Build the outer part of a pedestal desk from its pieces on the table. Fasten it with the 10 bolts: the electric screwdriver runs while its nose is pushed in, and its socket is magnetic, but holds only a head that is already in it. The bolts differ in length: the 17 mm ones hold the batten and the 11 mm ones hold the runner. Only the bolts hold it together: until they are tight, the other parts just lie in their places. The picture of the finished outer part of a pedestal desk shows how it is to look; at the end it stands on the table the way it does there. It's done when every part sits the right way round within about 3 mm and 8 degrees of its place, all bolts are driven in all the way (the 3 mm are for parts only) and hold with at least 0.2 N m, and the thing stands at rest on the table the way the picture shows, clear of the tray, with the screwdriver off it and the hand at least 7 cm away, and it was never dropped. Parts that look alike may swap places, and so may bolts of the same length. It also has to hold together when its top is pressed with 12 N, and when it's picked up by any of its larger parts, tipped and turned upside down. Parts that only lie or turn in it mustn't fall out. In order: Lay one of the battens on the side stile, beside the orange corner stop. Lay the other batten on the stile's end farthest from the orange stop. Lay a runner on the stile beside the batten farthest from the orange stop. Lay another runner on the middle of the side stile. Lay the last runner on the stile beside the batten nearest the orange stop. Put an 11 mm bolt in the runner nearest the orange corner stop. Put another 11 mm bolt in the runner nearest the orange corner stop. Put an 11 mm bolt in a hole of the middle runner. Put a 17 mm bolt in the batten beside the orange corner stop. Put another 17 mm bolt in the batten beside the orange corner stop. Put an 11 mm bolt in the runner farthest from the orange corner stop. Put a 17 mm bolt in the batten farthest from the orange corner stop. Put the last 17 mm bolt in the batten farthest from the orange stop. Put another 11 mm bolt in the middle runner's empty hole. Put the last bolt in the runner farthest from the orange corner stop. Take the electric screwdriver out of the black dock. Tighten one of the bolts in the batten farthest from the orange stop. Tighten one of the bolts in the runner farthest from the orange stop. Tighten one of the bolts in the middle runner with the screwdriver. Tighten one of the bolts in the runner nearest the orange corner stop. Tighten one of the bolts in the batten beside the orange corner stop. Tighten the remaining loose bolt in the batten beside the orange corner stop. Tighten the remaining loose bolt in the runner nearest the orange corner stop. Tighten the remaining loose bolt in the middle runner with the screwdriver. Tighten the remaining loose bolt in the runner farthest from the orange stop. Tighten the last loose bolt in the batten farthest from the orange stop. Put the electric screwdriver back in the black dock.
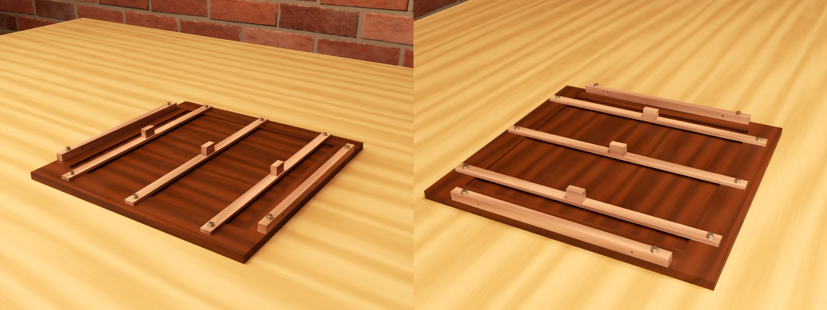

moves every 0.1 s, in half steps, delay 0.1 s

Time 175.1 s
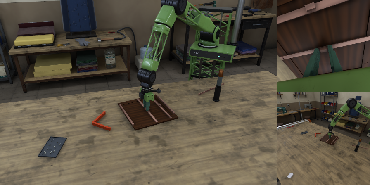C530 R508715564501600500540500408026e549558616

R500458500500500500510
R500462500
R500476500
R500490500
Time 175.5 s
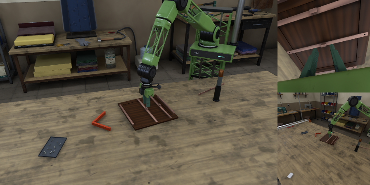C530 R508708564501600500540499408036e551552618

hold
R500500500
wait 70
R500492500
R500478500
R500466500
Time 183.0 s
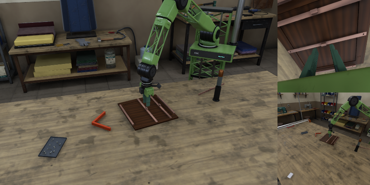C530 R508706564501600500540500408036e552551619

R500464500
R500472500
hold
hold
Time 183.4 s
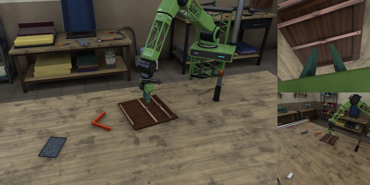C530 R508699564501600500540499408036e553546621

hold
hold
B499501500
B497504498
B492510495
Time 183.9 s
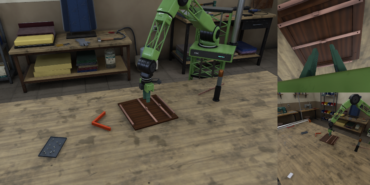C530 R508699564501600500540500408036e554546621

B487516492
B481522489
B476528487
B472534484
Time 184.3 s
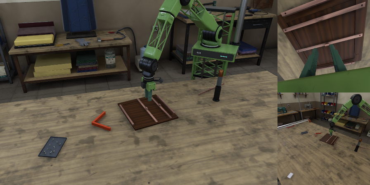C530 R512699569501600500538500407036e559546625

B468538482
B463541480
B459544478
B456547476
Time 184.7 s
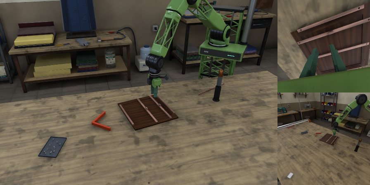C530 R522699582501600500533500406036e572546636

B453549475
B450549474
B447549474
B446549473
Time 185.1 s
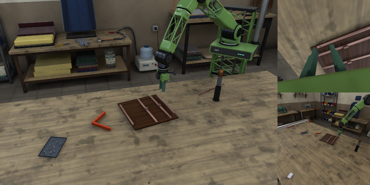C530 R538699601501600500526500403036e592546651

B446548473
B446545474
B447542475
B449540476
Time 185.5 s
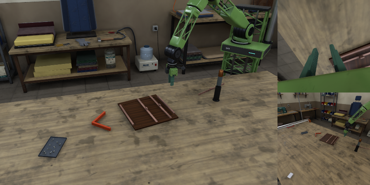C530 R556699623501600500518499402036e613546668

B452537478
B455533480
B459528482
B464524484
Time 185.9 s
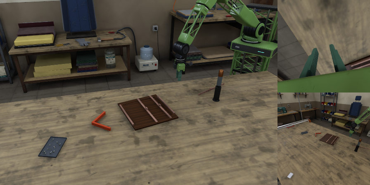C530 R572699641501600500511499401036e632546682

B469520486
B475516489
B482511492
B489507495
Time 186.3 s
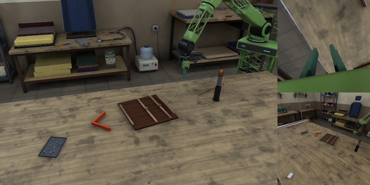C530 R582699654501600499507499400036e644546692

hold
hold
hold
hold
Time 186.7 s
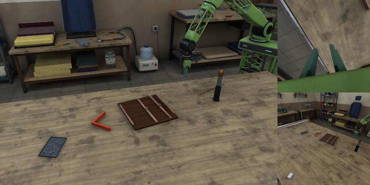C530 R584699656501600500506499400036e647546694

hold
hold
hold
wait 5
R506500498500494500500
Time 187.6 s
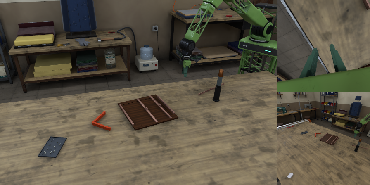C530 R584699656501600500506500400036e647546694

R514502495500484500500
R529504491500468500500
R541506486500454500500
R551508482500442500500
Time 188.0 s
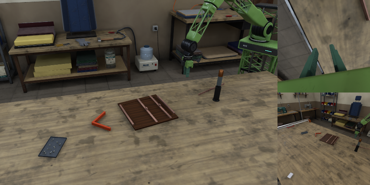C530 R588700654501600500523499403036e648545693

R556510482500434500500
R559510483500432500500
R561508481500430500500
R561510481500430500500
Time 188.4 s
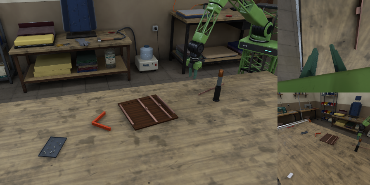C530 R601702650501600500566499425036e653543688

R559510480500432500503
R559510480500432500500
R561510481500432500495
R561510481500432500500
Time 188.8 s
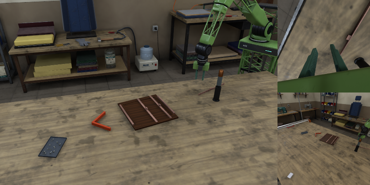C530 R613704646501600500594500467039e658541683

R559510480500432500500
R559508480502430499506
R558508478500432500500
R558510481500436500500
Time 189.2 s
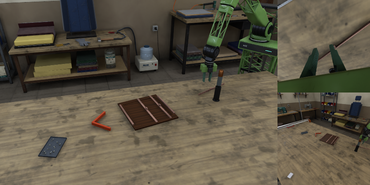C530 R626706642500600501598499518035e664539677

R552508484500442500500
R539506487500456500500
R526504490500470500500
R513502497500484500500
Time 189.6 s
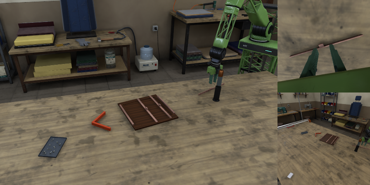C530 R636708638500600501585500553035e670539672

hold
hold
hold
hold
hold
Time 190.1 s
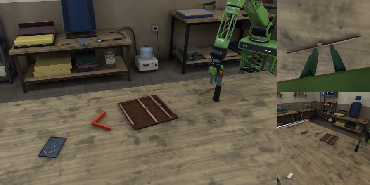C530 R637708638500600501582500557035e671538671

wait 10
R497504500
R492510499
R486522499
R480532499
R480538499
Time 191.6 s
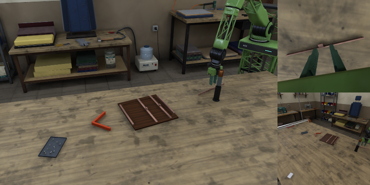C530 R636710638500600501582500557035e669541670

R485536498
R493526495
R500516494
R506508492
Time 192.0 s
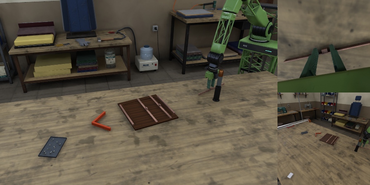C530 R633717637500600501582500557035e665547668

R508504488
R509500486
R511498485
R511490485
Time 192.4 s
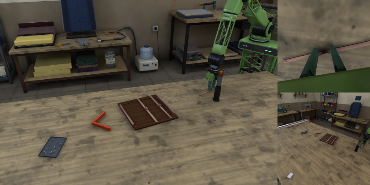C530 R634718635500600501582500557035e666548667

R508480488
R505470493
R503460497
R502460499
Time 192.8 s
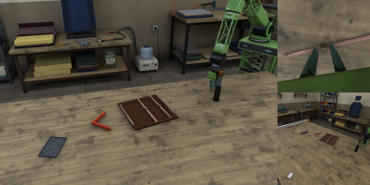C530 R636715633500600501582500557035e669545666

R500470500
R500484500
hold
hold
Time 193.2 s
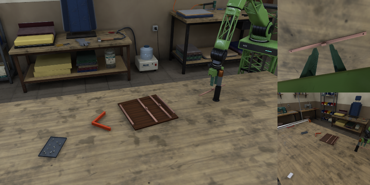C530 R636708632500600501582500557035e671540668

hold
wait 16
R500500500500500500497
R500506500
R500516500500500500494
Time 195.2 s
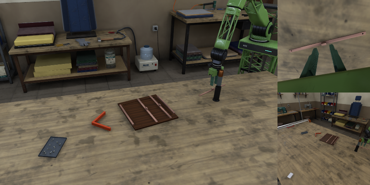C530 R636708632500600501582500557035e671540668

R500530500
R500540500
R500540500
R500532500
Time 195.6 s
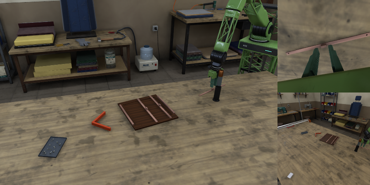C530 R636713632500600501582500557029e669545666

R500522500
R500516500
R500508500
hold
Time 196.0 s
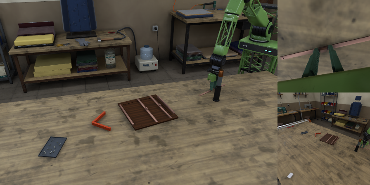C530 R636719632500600501582500557029e668549664

R499500498500500500481
hold
R500500500
hold
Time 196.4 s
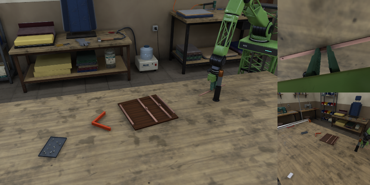C530 R636719632500600501582500557017e667549664

hold
hold
R500500500500500500504
hold
hold
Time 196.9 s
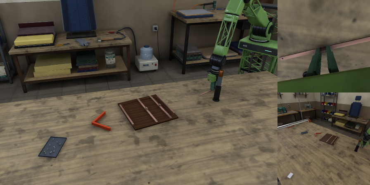C530 R636719632500600501582500557017e668549664

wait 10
R500494500
R500486500
R500472500
R500456500
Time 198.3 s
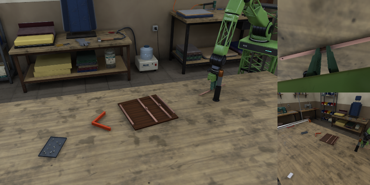C530 R636718632500600501582500557017e668548665

R500442500
R500436500
R501444502
R500458500
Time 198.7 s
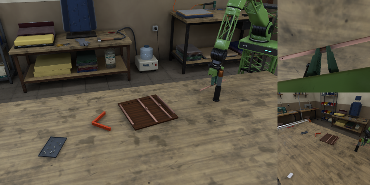C530 R636707632500600501582500557017e672539669

R500476500
R500490500
hold
hold
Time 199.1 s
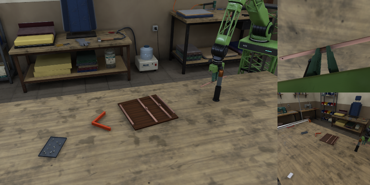C530 R636700632500600501582500557017e674535671

hold
B501499500
B506496500
B514491500
B524486500
B533480499
